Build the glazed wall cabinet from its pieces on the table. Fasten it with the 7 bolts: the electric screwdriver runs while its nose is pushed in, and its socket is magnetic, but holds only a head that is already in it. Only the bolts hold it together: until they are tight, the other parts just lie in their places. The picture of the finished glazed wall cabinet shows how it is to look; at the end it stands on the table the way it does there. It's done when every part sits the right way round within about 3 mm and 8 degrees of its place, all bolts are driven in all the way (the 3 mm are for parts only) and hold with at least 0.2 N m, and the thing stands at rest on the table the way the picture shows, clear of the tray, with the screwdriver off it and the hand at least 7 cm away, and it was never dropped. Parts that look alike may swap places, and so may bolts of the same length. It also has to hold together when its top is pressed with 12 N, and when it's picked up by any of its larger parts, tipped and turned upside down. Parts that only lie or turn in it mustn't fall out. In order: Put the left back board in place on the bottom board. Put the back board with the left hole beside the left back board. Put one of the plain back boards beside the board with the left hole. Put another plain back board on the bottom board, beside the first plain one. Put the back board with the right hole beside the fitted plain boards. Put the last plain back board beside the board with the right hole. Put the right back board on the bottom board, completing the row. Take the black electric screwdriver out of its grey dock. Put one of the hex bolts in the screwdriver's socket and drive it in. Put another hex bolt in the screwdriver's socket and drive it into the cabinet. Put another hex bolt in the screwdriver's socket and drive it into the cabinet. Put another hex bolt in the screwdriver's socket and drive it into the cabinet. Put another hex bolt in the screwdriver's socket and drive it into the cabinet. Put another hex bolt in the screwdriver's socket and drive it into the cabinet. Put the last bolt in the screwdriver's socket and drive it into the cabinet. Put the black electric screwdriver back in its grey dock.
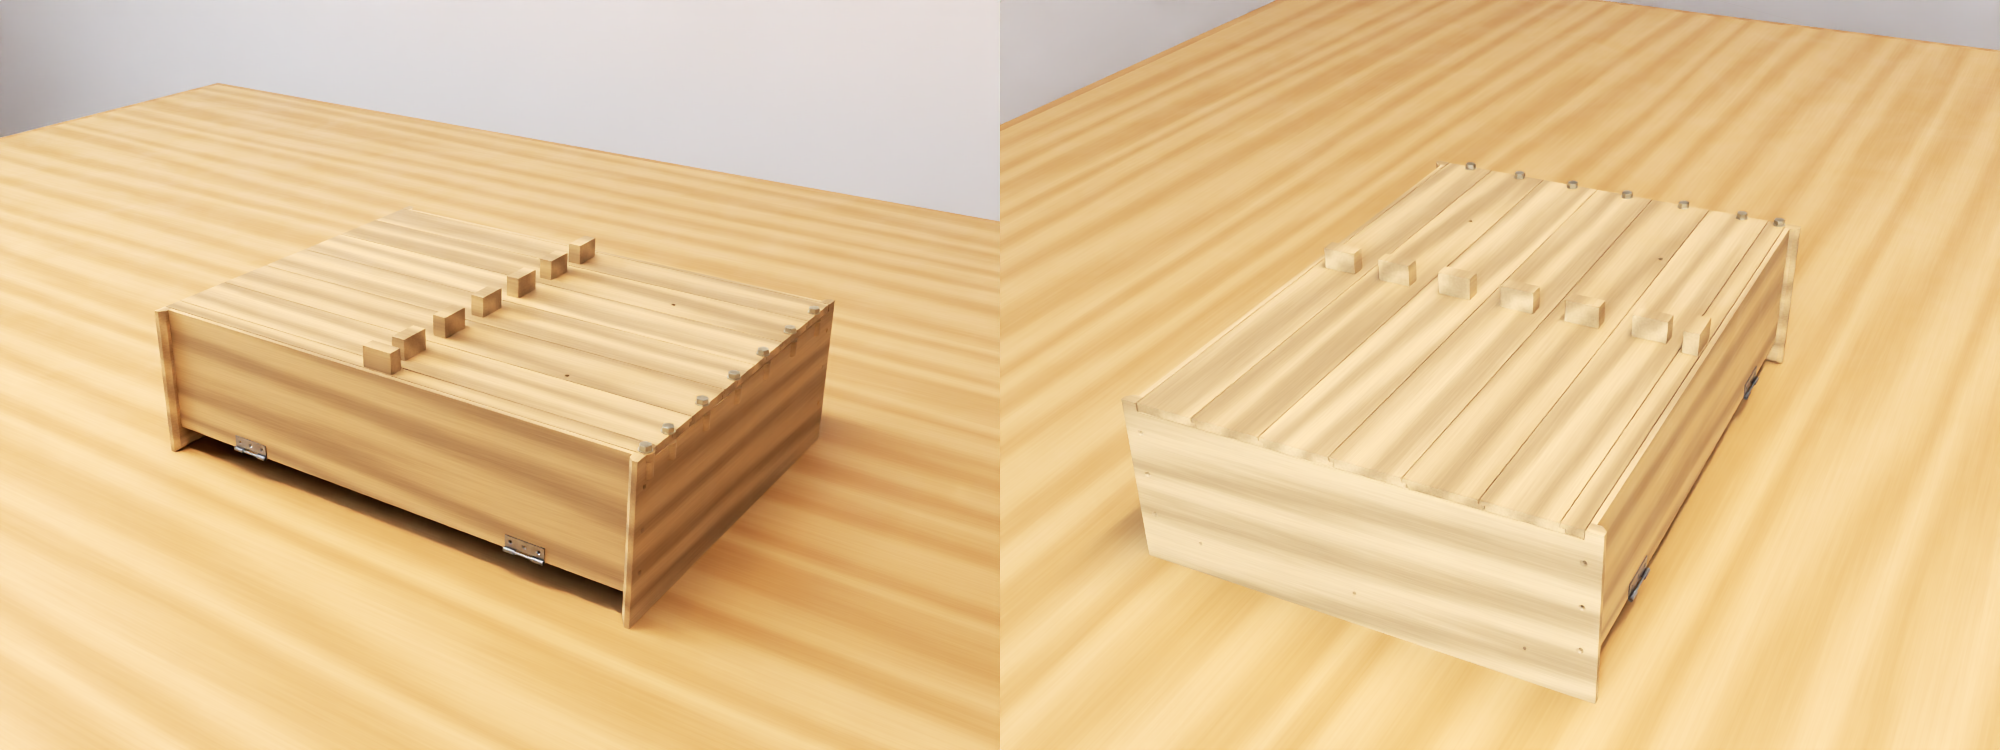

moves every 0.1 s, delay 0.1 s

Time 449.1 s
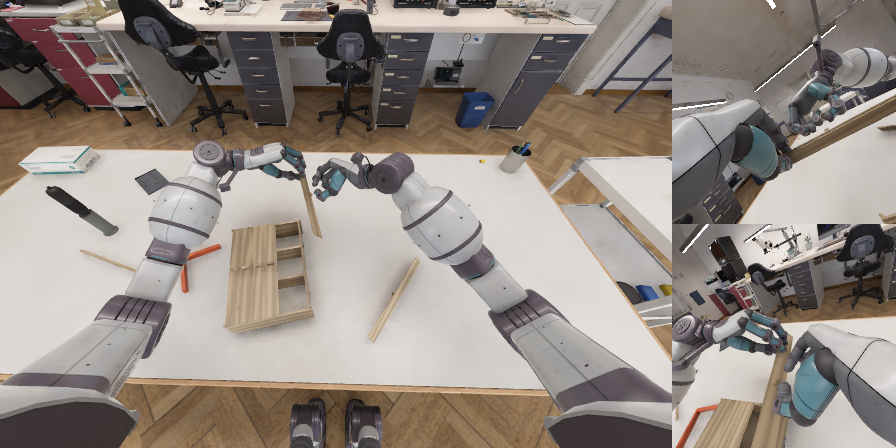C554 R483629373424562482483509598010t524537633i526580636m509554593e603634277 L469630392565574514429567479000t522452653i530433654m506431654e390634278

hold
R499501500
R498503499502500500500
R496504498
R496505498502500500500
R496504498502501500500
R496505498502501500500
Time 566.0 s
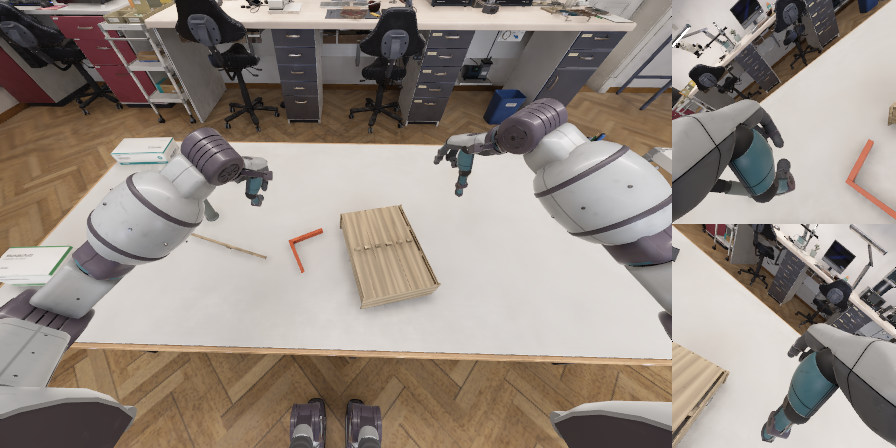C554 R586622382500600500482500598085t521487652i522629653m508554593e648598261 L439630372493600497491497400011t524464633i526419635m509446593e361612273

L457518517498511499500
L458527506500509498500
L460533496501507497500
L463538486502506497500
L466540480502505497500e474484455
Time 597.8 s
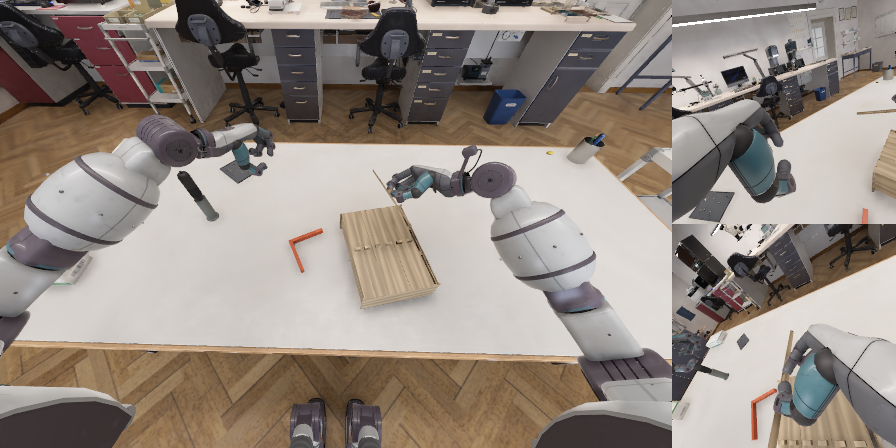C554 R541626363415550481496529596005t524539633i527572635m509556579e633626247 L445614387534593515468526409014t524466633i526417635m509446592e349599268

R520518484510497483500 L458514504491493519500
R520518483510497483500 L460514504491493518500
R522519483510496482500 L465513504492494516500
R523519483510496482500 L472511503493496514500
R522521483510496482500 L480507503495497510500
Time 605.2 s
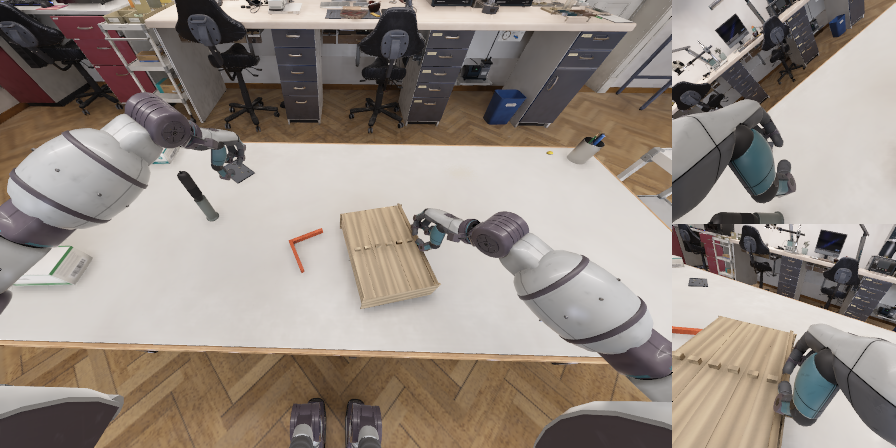C554 R564660347465594500492497600005t524539633i527572635m509556579e646615223 L421622389500600501476501403014t524466633i526417635m509446592e348591273

hold
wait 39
R501501500
R502501500
R503501500
R503501500
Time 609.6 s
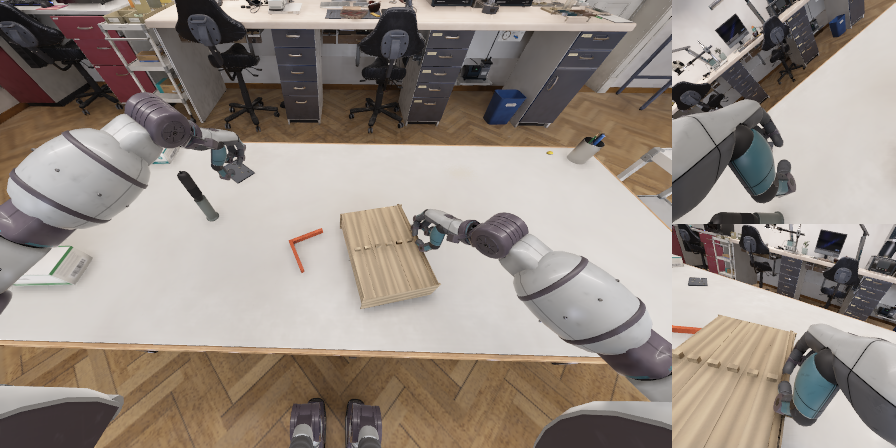C554 R565660347465594500492497600005t524539633i527572635m509556579e647615223 L421622389500600501476501403014t524466633i526417635m509446592e348591273

hold
hold
hold
hold
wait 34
R500500500500500497500
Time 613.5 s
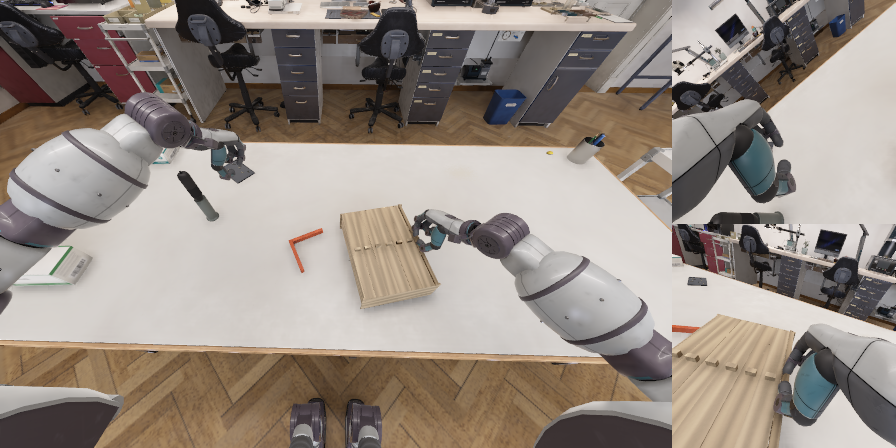C554 R565660347465594500492497600005t524539633i527572635m509556579e647614223 L421622389500600501476501403014t524466633i526417635m509446592e347591273

R499500500501500494500
R498500500502500491500
R498500500502500491500
R498500500502499490500
R499501500502500490500
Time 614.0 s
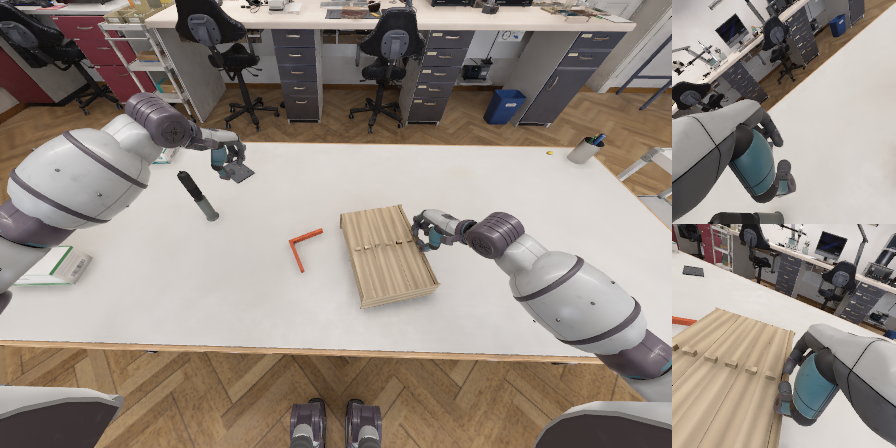C554 R565661347476597502492496600005t524539633i527572635m509556579e645617225 L422622389500600501476501403014t524466633i526417635m509446592e348591273

R498501500502500490500
R498500500502500491500
R499500500501500493500
hold
hold
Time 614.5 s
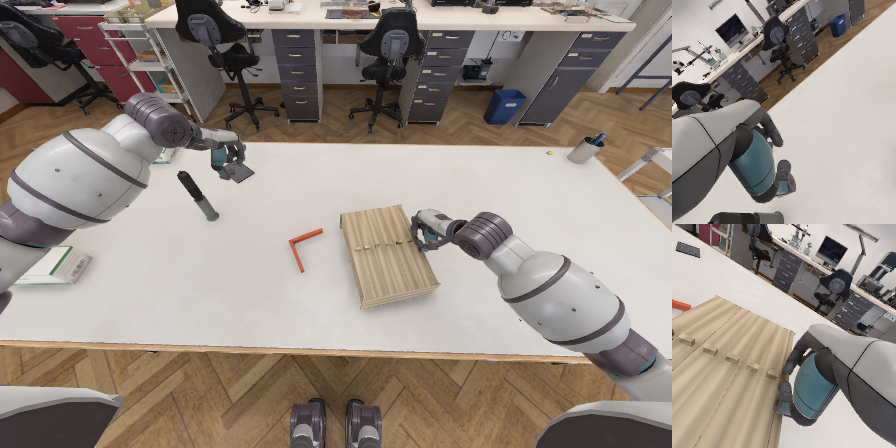C554 R565661348490599505491494599005t524539633i527572635m509556579e643619227 L422622389500600501476501403014t524466633i526417635m509446592e348591273

hold
hold
hold
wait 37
Rt501502499i501497498
Rt500499500i500499500
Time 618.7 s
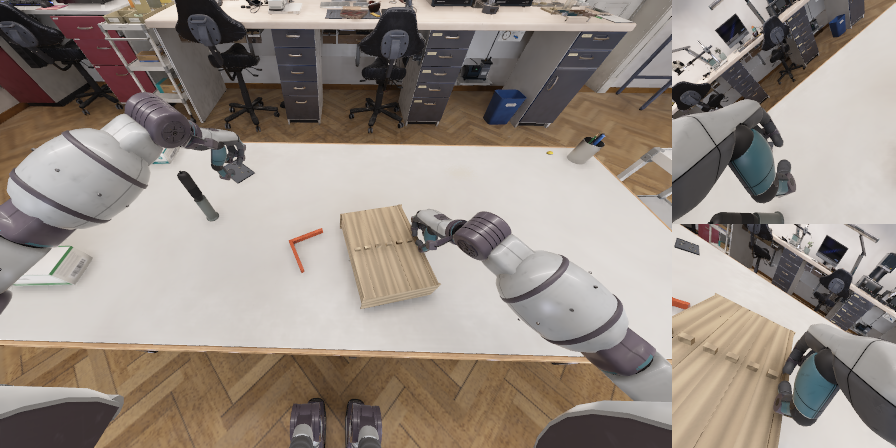C554 R565661348490599505491494599005t524539633i527572635m509556579e643619227 L421622389500600501476501403014t524466633i526417635m509446592e348591273

Ri500501500
hold
Rt500499500i500501500
Ri500501500
Rt500497500i500503500
hold
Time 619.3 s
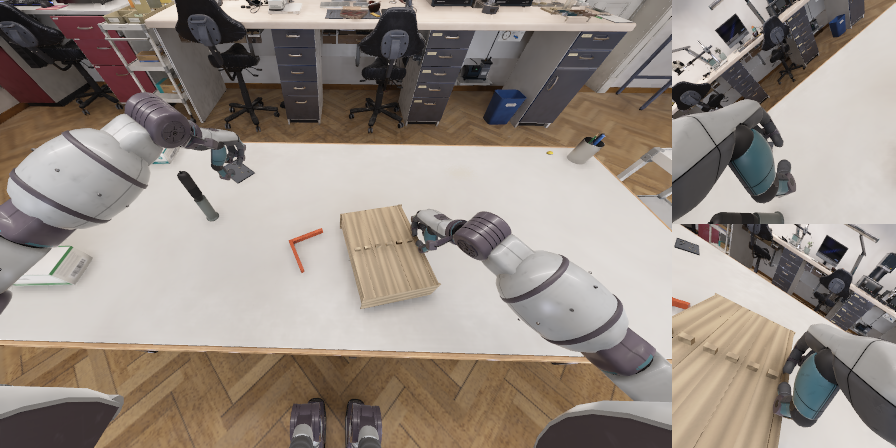C554 R565661348490599505491494599009t524536633i527575636m509556579e643619227 L421622389500600501476501403014t524466633i526417635m509446592e347591273

Rm500500501
Rt500500501i499501500m500499503
R500499500t500497500i499506499m500499506
R499497500t500493502i499508500m500499509
R499492500t500494500m500499509
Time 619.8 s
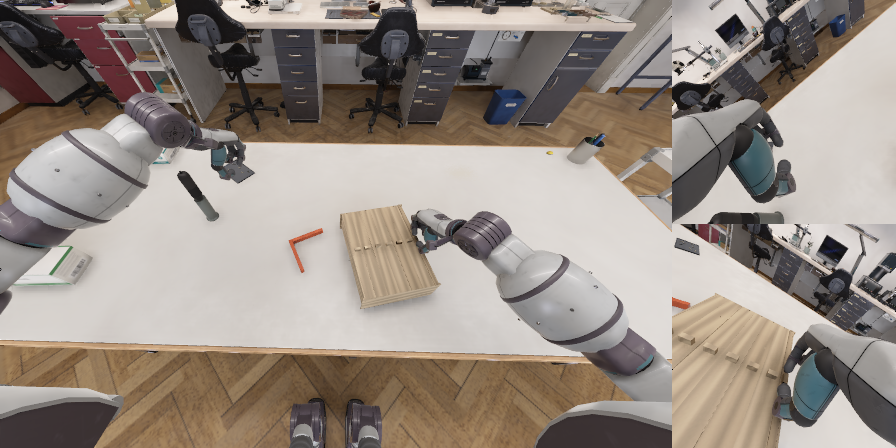C554 R565661348490599505491494599016t524532633i526581635m509554585e643619227 L421622389500600501476501403014t524466633i526417635m509446592e347591273

R500485500t500498500m499500507
R501478500t500502499
R501472500m500500502
R500472499t500502500
R500478499m500500501
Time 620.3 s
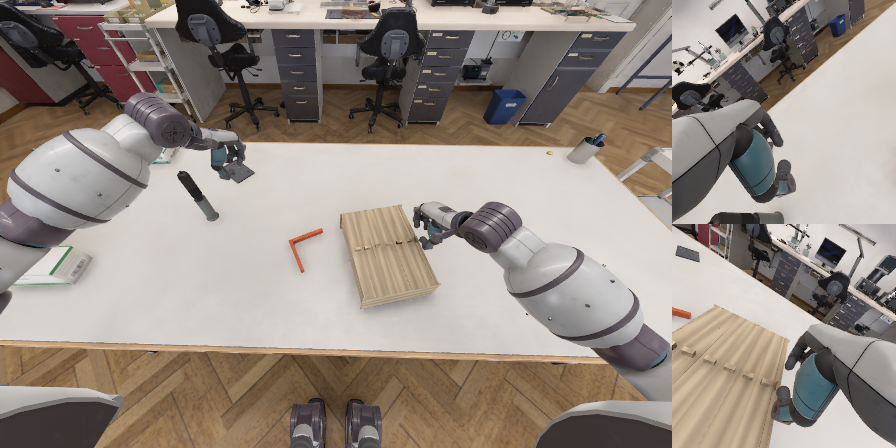C554 R565650347490599505491494599018t524531633i526584636m509554592e645616230 L421622389500600501476501403014t524466633i526417635m509446592e347591273

R500487499
R500494500
hold
hold
hold
hold
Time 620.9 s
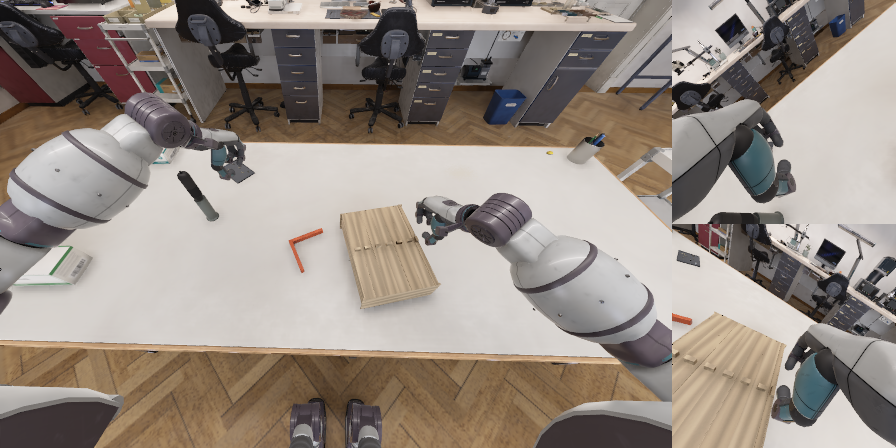C554 R565646347490599505491494599018t524532633i526584636m508554593e646615231 L421622389500600501476501403014t524466633i526417635m509446592e347591273

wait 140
L500498499
L500491497
L500481494
L500468491
L500462489
L500465490
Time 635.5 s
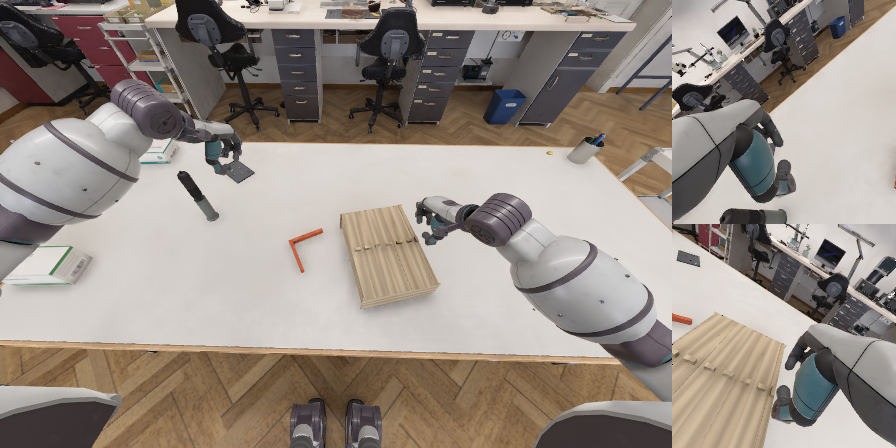C554 R565646347490599505491494599018t524532633i526584636m508554593e646615231 L421611385500600501476501403014t524466633i526417635m509446592e346587273

L500477493
L500488497
L499496499
hold
hold
